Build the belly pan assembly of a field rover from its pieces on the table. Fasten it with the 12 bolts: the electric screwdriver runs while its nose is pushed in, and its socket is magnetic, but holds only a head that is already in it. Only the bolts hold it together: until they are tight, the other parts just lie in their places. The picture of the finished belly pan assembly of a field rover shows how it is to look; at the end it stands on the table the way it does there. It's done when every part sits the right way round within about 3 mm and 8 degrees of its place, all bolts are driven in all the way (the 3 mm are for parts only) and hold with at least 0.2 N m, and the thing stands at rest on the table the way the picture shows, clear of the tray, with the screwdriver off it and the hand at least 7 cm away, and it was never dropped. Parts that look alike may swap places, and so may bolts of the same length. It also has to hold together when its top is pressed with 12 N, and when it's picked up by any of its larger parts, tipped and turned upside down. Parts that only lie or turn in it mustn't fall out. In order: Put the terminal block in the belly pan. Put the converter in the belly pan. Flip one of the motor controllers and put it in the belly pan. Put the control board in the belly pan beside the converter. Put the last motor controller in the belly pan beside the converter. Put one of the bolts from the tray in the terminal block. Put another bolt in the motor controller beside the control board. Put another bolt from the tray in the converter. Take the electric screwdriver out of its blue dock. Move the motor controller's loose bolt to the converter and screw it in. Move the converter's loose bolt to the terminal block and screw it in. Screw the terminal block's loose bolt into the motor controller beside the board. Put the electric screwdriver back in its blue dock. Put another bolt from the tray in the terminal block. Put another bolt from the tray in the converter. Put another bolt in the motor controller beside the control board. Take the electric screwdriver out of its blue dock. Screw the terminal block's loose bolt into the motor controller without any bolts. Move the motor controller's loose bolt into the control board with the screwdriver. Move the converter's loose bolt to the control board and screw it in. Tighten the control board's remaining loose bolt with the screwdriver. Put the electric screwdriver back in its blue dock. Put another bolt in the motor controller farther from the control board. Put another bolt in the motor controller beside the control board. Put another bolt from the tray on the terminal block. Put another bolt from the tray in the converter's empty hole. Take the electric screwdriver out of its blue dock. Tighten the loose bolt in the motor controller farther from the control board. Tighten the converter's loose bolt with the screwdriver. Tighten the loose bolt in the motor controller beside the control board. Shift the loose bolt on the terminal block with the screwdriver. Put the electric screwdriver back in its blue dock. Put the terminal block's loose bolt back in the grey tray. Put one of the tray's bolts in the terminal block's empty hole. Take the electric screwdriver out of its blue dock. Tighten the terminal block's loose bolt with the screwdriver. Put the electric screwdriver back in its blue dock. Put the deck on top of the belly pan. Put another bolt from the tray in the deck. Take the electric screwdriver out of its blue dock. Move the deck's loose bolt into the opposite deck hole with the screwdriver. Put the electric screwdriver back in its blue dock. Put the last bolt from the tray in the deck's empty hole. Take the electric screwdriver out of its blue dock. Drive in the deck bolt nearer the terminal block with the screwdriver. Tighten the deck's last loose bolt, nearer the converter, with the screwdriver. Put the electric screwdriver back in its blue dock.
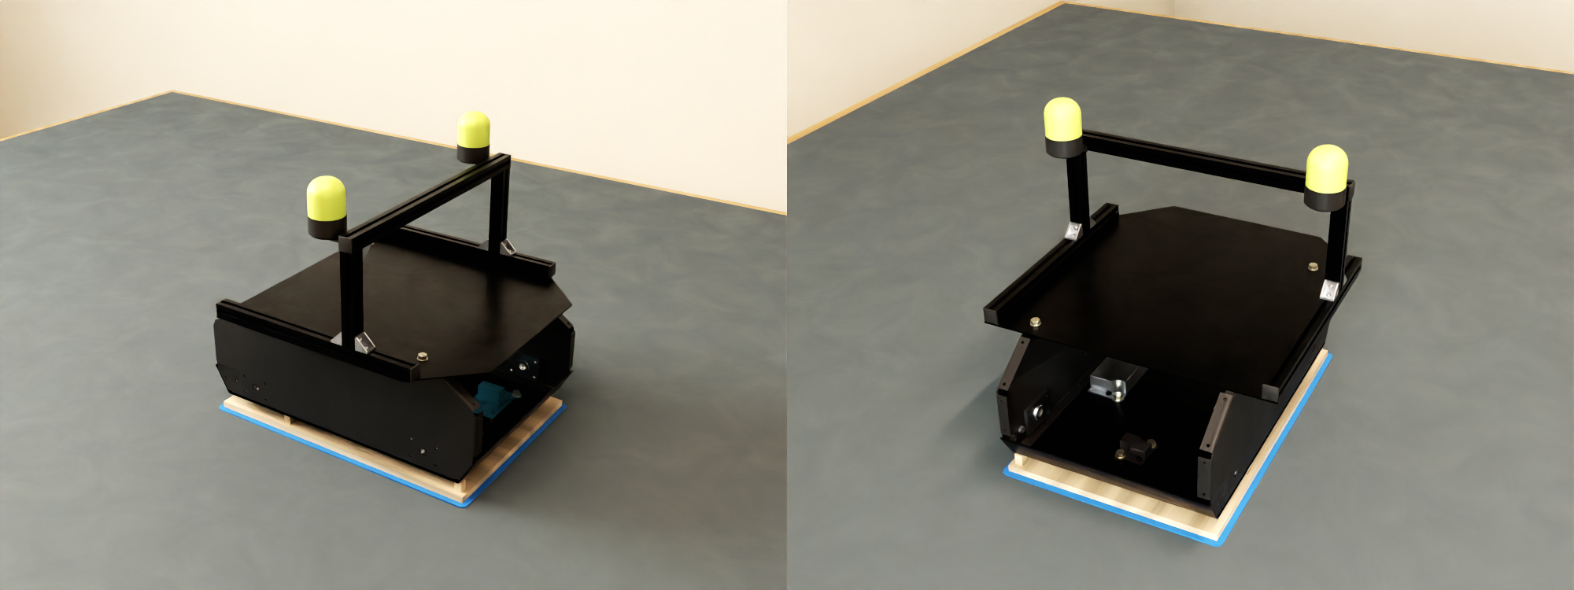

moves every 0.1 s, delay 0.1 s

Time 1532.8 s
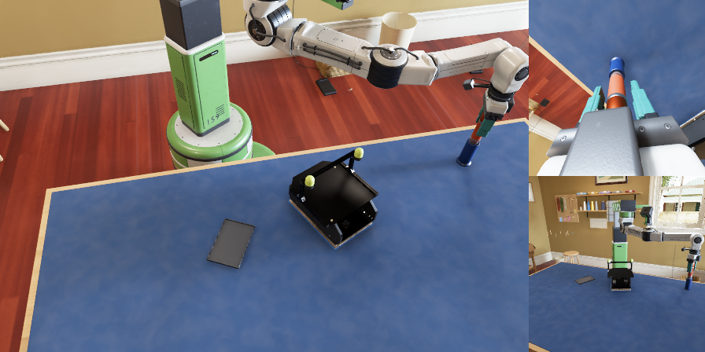C548 R672725500500600502473502404050e586668499

hold
R500500500500500500460
R500500501500500500461
hold
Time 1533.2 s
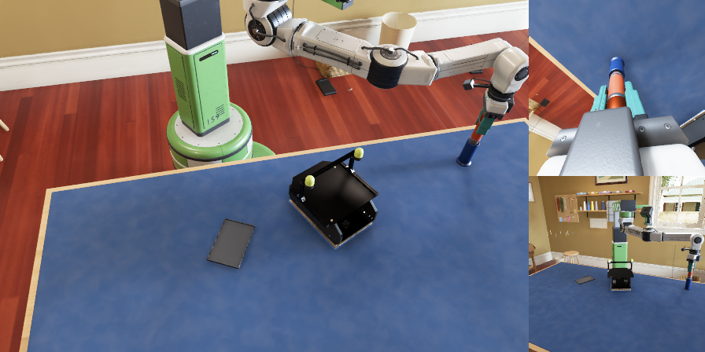C548 R672725500500600502473502404030e586668499

hold
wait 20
R500495500
R500483500
R500466501
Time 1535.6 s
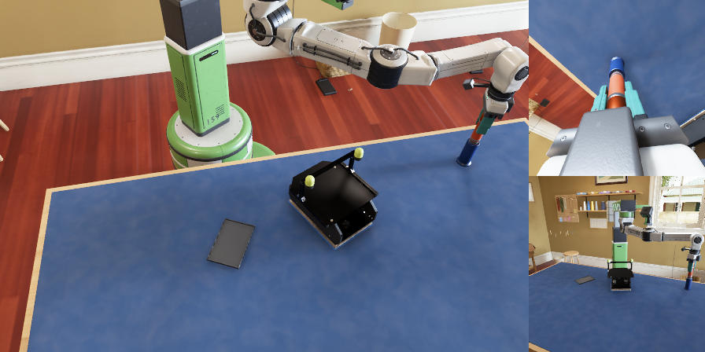C548 R672724500500600502473502404030e586668499

R500452501
R500446500
R499445498e502468506
R494449494501501500500
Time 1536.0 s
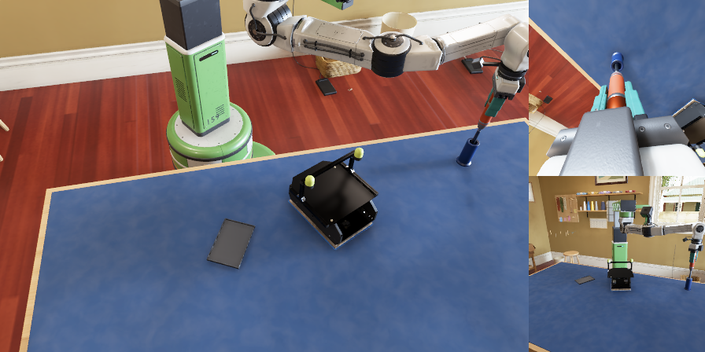C548 R672702500500600503473502404030e587655500

R483456487500504500500
R471468481500507500500
R461482476501508500500e463494453
R456493473501509500500e456491451
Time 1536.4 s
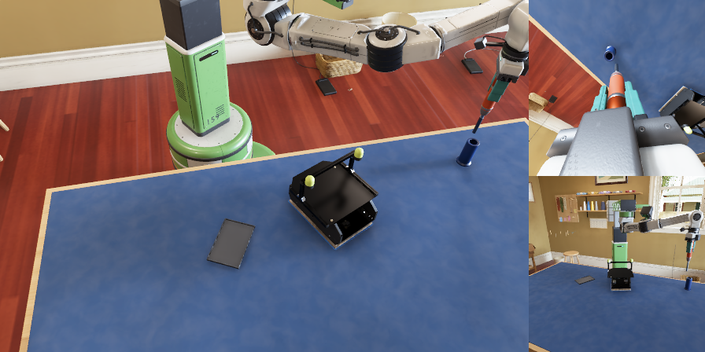C548 R664688494500600503467503406030e581650493

R453499471501510501500e453491455
R453500470501510501500
R455500469501510500500e455500467
R455500470501510500500
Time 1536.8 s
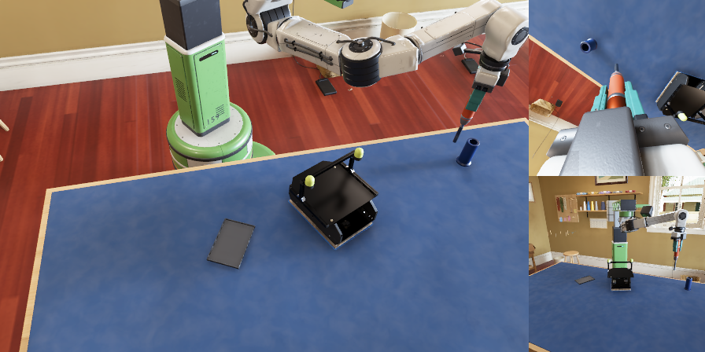C548 R644688481501600503454503411030e562647473

R454501472501510501500
R453500472501510501500e453500477
R454500471501510500500e451488481
R455499470501511500500e451485485
